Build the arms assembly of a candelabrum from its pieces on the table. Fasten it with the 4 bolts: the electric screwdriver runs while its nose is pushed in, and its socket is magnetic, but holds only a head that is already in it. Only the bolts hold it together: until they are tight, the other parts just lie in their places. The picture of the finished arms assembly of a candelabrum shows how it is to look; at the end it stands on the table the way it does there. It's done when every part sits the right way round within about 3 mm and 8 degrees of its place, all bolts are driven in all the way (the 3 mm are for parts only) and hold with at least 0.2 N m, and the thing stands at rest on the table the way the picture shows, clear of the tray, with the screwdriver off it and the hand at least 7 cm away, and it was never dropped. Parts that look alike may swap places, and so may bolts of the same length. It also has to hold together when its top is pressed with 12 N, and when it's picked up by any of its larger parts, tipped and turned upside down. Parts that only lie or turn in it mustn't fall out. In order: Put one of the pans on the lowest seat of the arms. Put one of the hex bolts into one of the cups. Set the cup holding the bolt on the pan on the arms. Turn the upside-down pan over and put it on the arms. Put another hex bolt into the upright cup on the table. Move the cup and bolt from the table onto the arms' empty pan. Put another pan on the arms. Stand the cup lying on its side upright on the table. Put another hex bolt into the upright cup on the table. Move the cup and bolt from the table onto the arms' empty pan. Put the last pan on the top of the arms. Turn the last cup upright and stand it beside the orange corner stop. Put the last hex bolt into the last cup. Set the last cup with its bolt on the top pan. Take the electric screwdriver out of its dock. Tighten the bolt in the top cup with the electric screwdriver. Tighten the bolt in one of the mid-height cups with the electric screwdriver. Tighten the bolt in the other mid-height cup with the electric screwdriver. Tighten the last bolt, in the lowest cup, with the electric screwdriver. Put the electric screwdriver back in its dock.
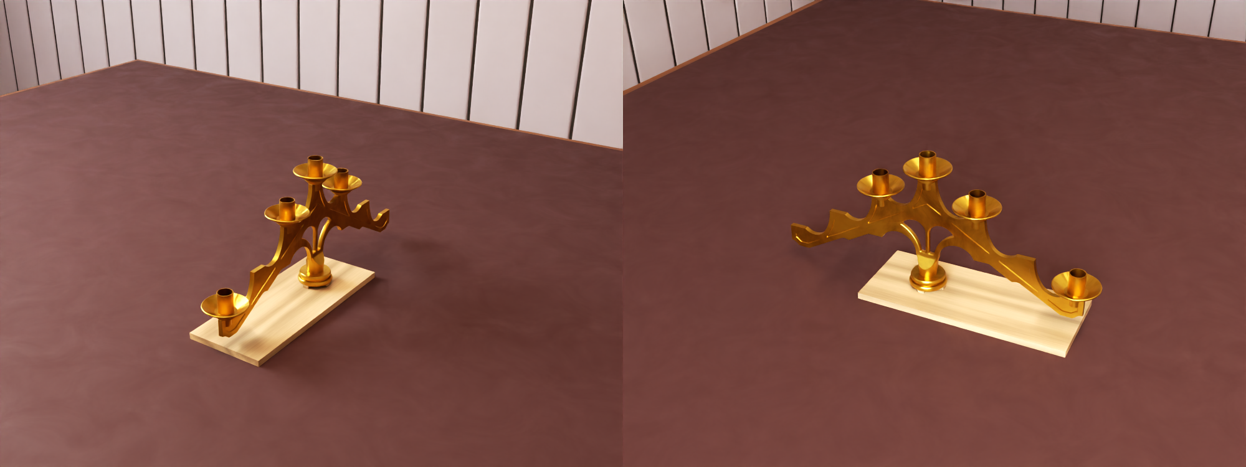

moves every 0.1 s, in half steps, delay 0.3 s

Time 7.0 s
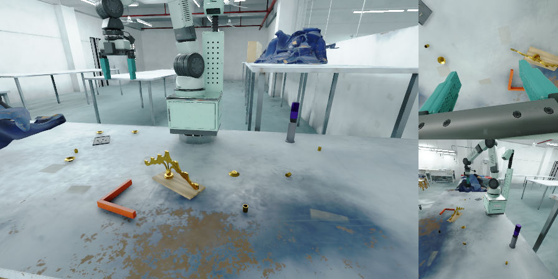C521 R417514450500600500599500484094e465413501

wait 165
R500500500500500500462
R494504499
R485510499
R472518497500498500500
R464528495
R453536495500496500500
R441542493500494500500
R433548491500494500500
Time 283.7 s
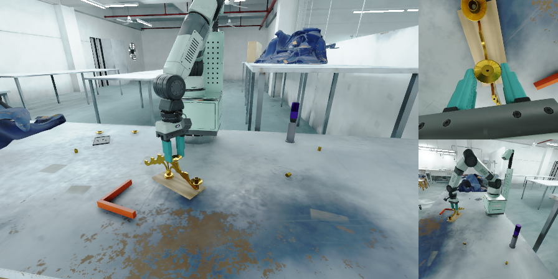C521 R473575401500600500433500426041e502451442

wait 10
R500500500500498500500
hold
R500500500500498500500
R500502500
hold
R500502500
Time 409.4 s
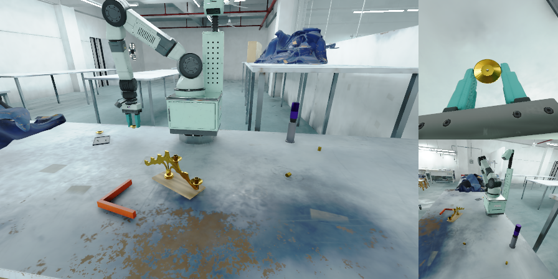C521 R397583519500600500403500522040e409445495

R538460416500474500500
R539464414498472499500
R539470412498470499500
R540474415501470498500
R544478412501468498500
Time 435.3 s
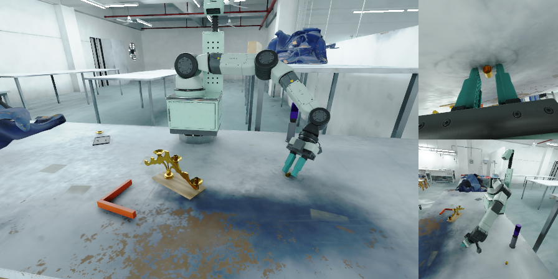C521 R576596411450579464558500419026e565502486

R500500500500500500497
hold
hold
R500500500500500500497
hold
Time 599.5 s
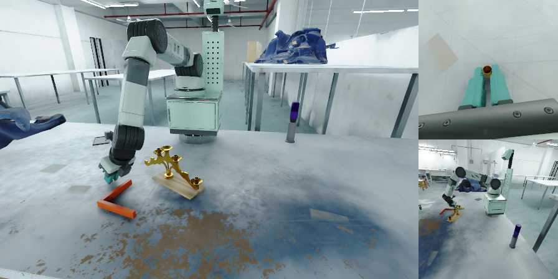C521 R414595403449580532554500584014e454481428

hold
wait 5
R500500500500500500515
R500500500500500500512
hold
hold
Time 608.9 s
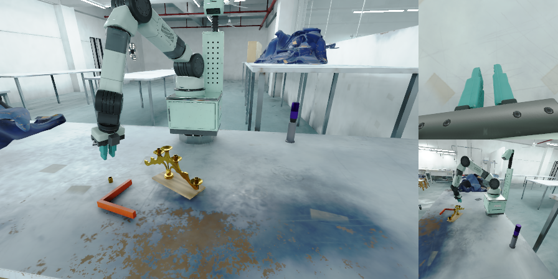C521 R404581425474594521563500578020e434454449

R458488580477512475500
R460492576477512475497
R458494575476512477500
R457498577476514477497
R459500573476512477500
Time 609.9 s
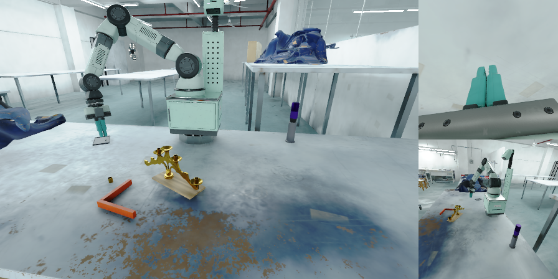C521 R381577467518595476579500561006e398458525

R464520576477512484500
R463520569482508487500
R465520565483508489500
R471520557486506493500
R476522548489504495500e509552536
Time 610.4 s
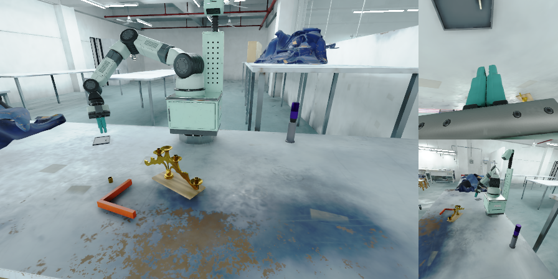C521 R370581488529584454585500553006e399477555

R482522531494502495500
R487522521497502496500
R495518511498502499500
R500514504
R499512502
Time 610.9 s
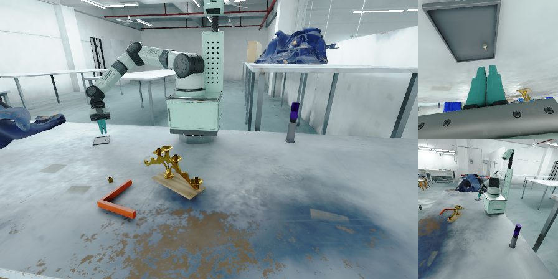C521 R364587499532578446587500550006e401490563

R500506500
hold
R500500500
hold
hold
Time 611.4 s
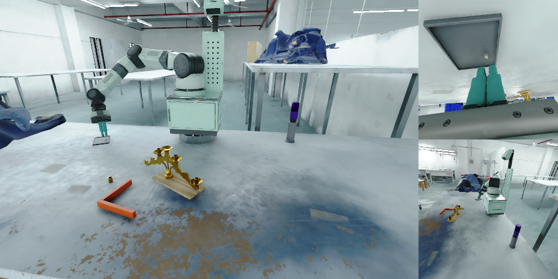C521 R364589500531577445587500549006e401492563

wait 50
R501504498
R503506495
R505508494
R505508494
R504508493
R504508493
R503510495
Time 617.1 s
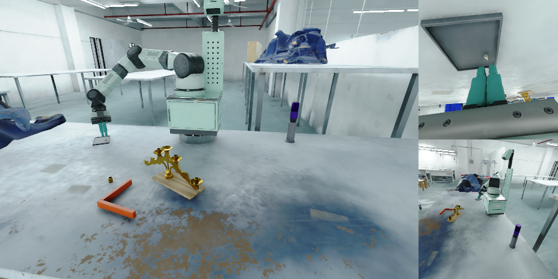C521 R365591499531578445587500549006e400493563

R503510495
R502508496
R500508500
R499506502
R500504500
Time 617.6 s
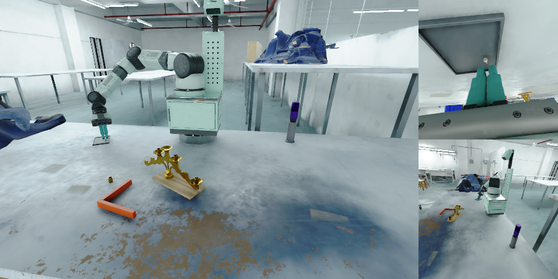C521 R365593497531577445587500550006e400494562

hold
R500502500
hold
R500504500
hold
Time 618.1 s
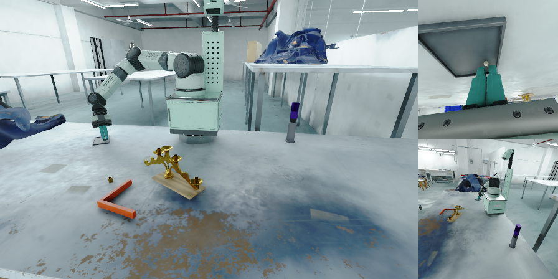C521 R365595497531577445587500549006e400495562

R500502500
hold
R500502500
R500504500
hold
R500500500
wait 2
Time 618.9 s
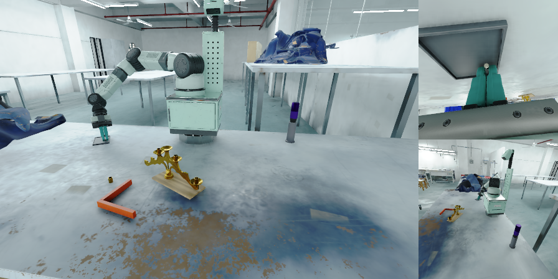C521 R365595497531577445587500549006e399496562

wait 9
R500500500500500500497
hold
hold
hold
hold
hold
R500500500500500500508
hold
hold
hold
hold
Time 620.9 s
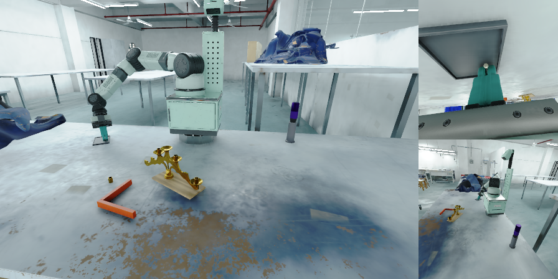C521 R365595497531577445587500549002e399496562

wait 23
R500490500
R502480496
R510474485504496502500
R519474471505494503500
R528474458507492504500
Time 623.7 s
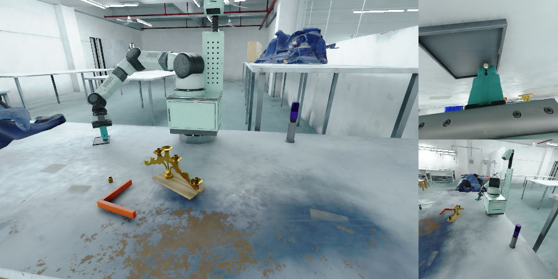C521 R365594497531578445587500549002e400494562

R533472447508488506500
R539470435512484508500
R545472429515482510500
R551468425516480513500
R555464427516478513500
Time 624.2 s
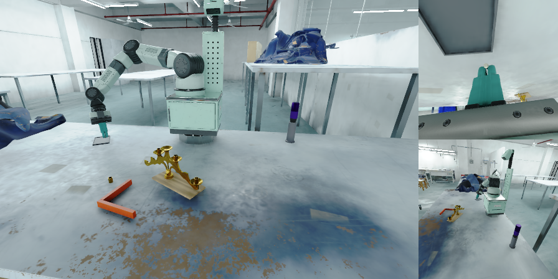C521 R372586487532582453583500556002e397481553

R552466423517478515500
R546472422516476517500
R543478419516474517500
R544480412517474520500
R539482417516476521500
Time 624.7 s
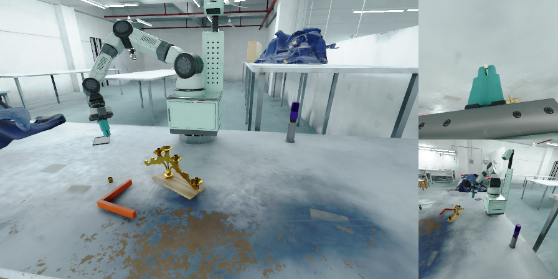C521 R386578466528592473570500572002e397461527

R538484416513474522500
R535488417513474522500
R532492418513474522500
R535496421512474524500
R539498423510474525500
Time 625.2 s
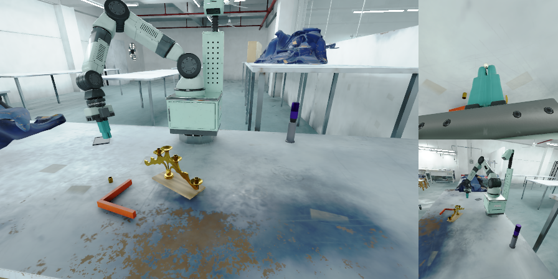C521 R397573443514599492550500587002e406450493

R537496422507474526500e558496411
R531496426508474524500
R536504424507474526500
R538510429504474527500
R541510431503474526500
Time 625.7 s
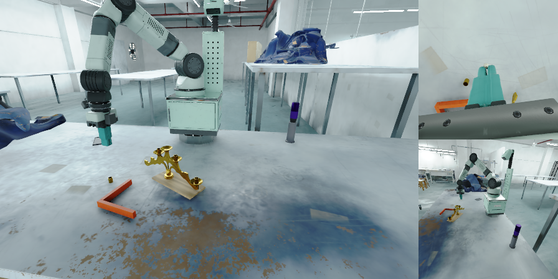C521 R407572421491600503527500596002e421448466

R544508430503474526500
R550512431501474525500
R556514428498474526500
R561518423498474526500
R562520421498474526500
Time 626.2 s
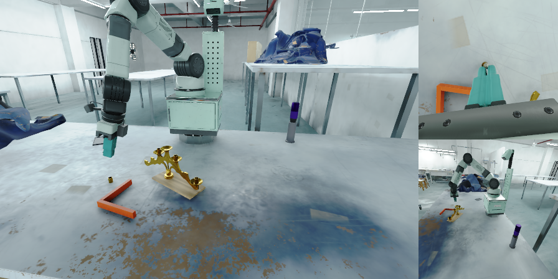C521 R418574402466594502503499600002e441453447

R565522420496474525500
R564522422495476524500
R561520428494478521500e563550464
R561518432494480517500
R550514440496484513500
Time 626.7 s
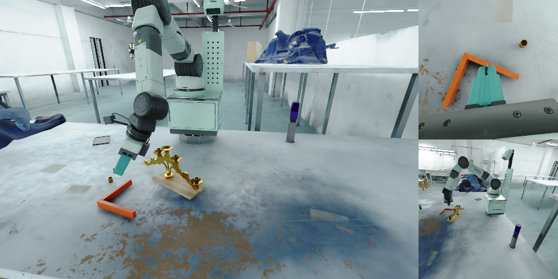C521 R435579381446583489478499598002e463464432

R544514444496488512500
R532514454496492509500
R522516469496494507500
R513516482498494504500
R506514492
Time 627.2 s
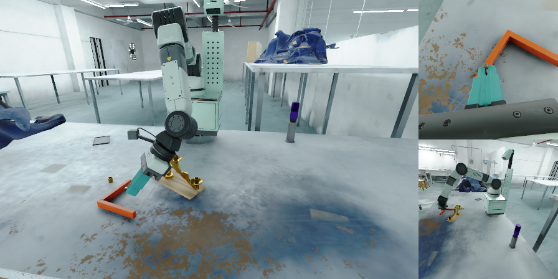C521 R449584363437574477464499593002e475477426

R501514498
R500512500
R500508500
hold
hold
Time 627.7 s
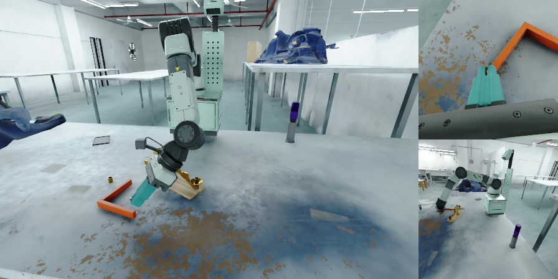C521 R451588360436572474461499592002e477481425

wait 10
R502504501
R504510502
R503512504497500501500
R503510504
R502510501
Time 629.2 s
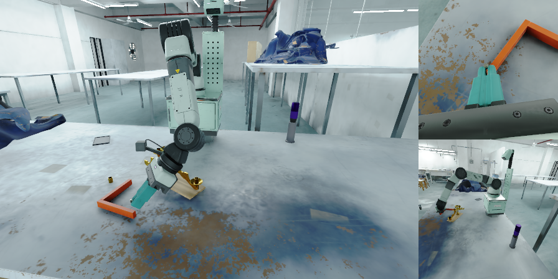C521 R452589360436572474461499592002e478483424

R502510501
R502510501
R500508500
R500506500
R499504502
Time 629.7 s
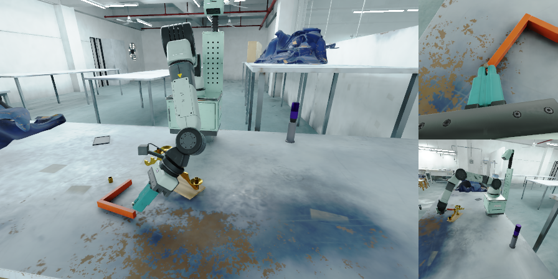C521 R452592360436572473461500592002e479485424

hold
R500502500
R500502500
R500504500
hold
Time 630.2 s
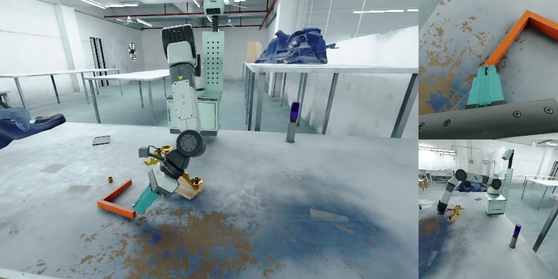C521 R452593361436572473461500592002e479485424

R500502500
R500502500
hold
R500500500
hold
hold
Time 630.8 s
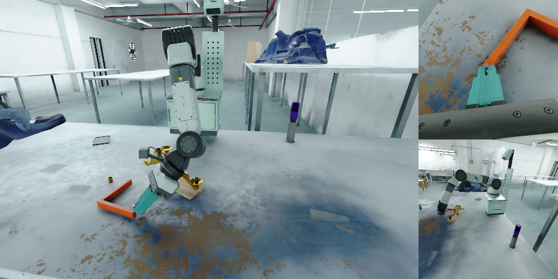C521 R452594361436572473461500592002e479486424

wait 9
R500500500500500500514
R500500500500500500513
hold
hold
hold
hold
hold
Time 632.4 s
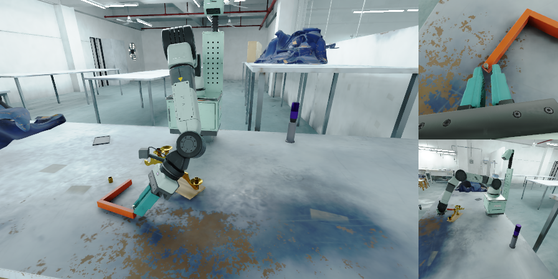C521 R452594361436572473461500592015e479486424

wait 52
R500500500501500498500
R500498500503500495500
R500496500504500491500
R502498501506500487500
R502498501506500483500
R502496501508500479500
R500494500509500478500
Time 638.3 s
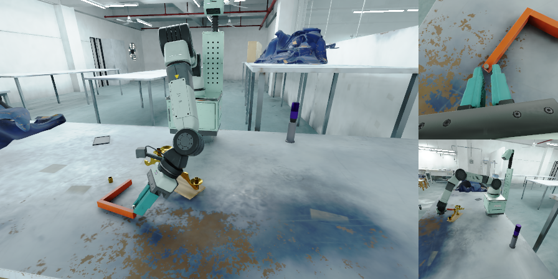C521 R452594361441577475461499592015e475484424

R500494500510500476500
R500494500512500472500
R502494501512500472500
R502496501512500472500
R500496500512500472500
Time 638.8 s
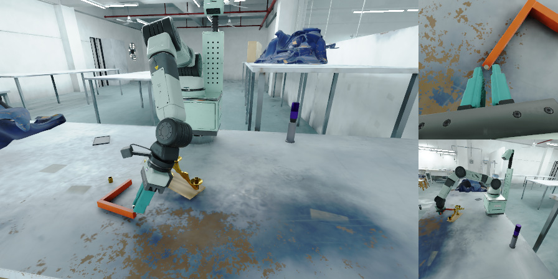C521 R453592361459590483461500592015e462481426

R499494502512500472500
R500494500511500474500
R500496500510500476500
R502496501510500480500
R500496500508500484500
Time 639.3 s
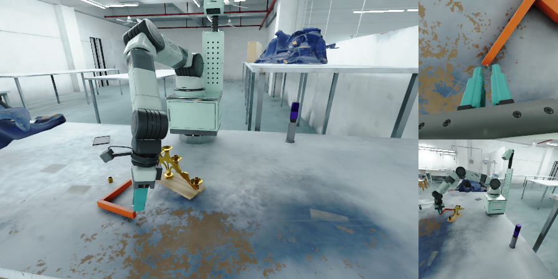C521 R453590361483598493461500592015e448484429

R500498500504500487500
R500498500503500490500
R500498500503500495500
hold
R500500500501500498500
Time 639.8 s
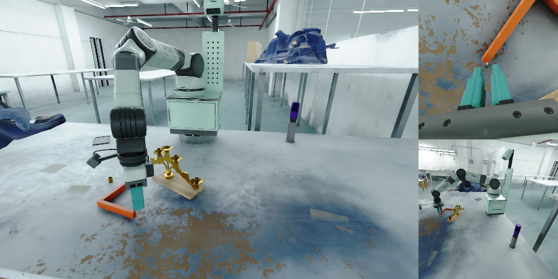C521 R453590361498600500461500592015e442489431

hold
hold
hold
hold
hold
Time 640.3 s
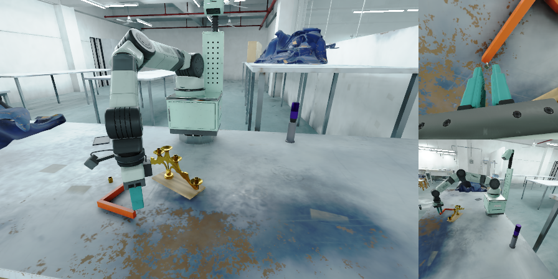C521 R453590361500600500461500592015e441490431

Re529478492
hold
hold
hold
hold
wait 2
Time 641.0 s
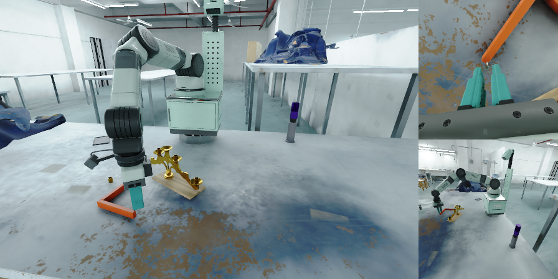C521 R453589361500600500461500592015e445487430

hold
hold
R498498499
R498496499
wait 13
R499502502
R499504502
hold
hold
hold
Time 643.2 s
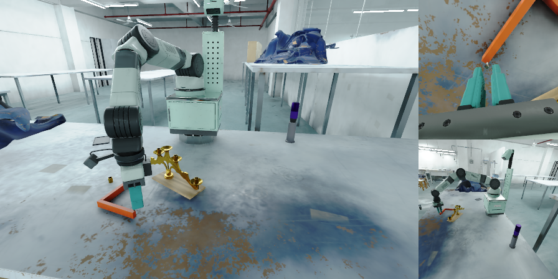C521 R453589361500600500461500592015e445487430

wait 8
R500500500500500500497
R500500500500500500508
hold
R500500500500500500497
hold
hold
R500500500500500500497
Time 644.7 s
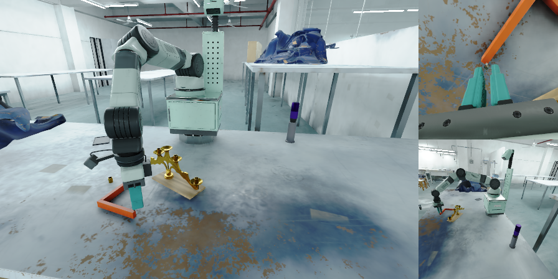C521 R453589361500600500461500592013e445487430

hold
hold
hold
hold
R500500500500500500508
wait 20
R500496500
R498486499
R493478505500502500500
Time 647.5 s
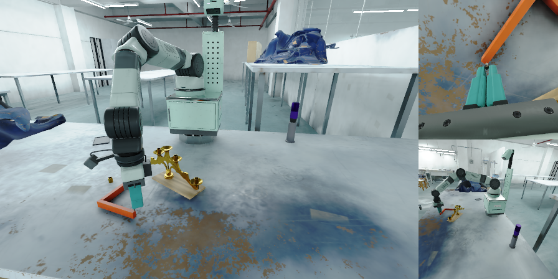C521 R453590361500600500461500592006e445487430

R484476519500506500500
R472476533500510500500
R461476546500514500500
R453478554500518500500
R447480565501524498500
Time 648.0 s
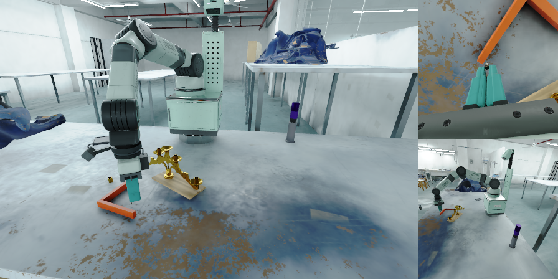C521 R449584365499600500465500594006e442480433

R440482575501530498500
R438490579500532500500
R439498577502532501500
R442504571503528499500
R447510565501524498500
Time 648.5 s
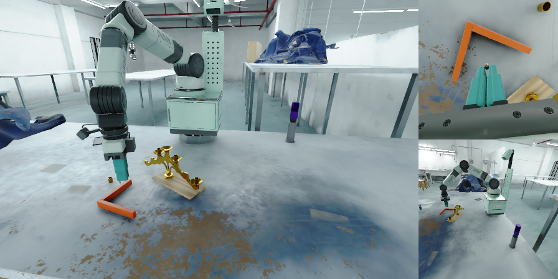C521 R434579383500600499488501599006e432465444

R457514554500518500500
R467516544500512500500
R476520530500510500500
R485522517
R494518508502502501500
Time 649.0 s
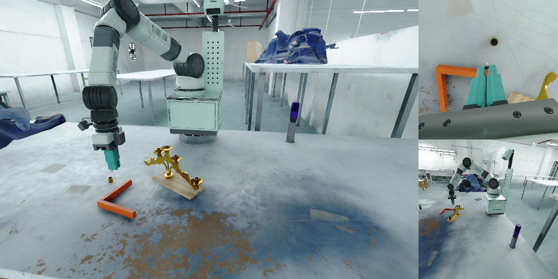C521 R421582400500600500509500600006e425461452

R499512502
R501508498
R501506498
hold
hold
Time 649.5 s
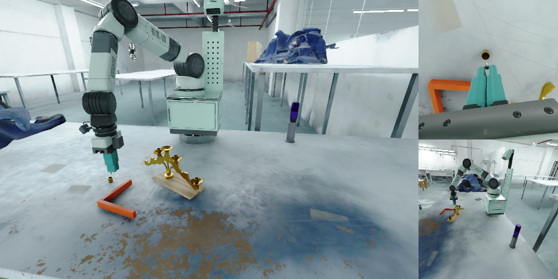C521 R419586402500600501512499599006e424463452

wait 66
R495506502
R489512504500498500500
R490520502498496499500
R496524500
R497522501500498500500
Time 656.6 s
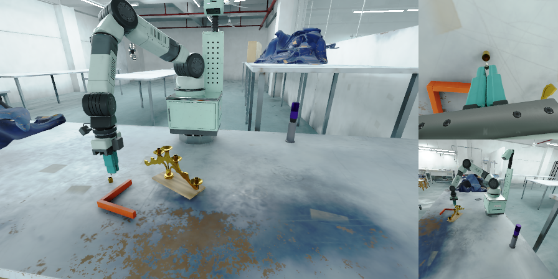C521 R418588403500600501511499599006e423464451

R500516500
R500510500
hold
R500502500
hold
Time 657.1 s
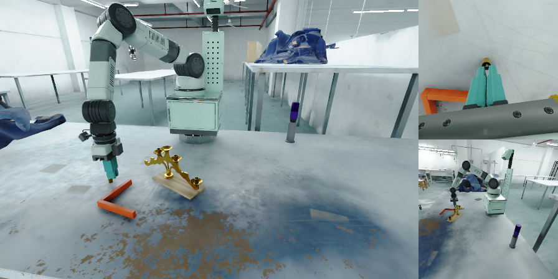C521 R417593403500600500510500600006e422468450

hold
hold
Re507496495
hold
hold
hold
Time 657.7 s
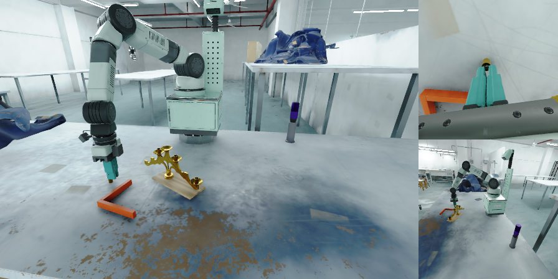C521 R417593403500600500510500600006e422468450

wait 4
R498500499500498500500
R497500501
R497500501500498500500
hold
hold
hold
